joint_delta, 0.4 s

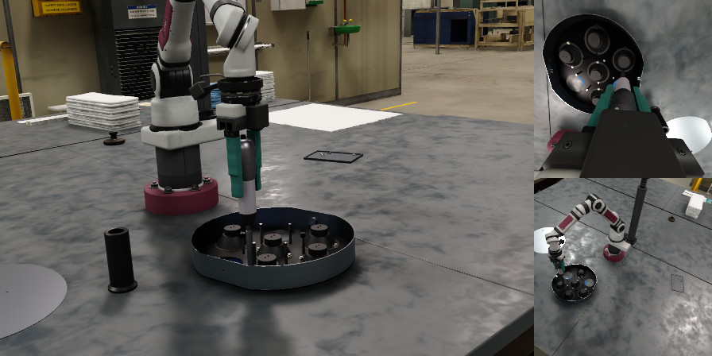R joints 19 35 86 -19 69 -50, 427 -147 158, 0 0 -100, 21 -98 0, 35. Camera 1169 -741 435, -73 63 -27, 66 75 -5

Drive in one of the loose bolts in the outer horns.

R500502502501496501465
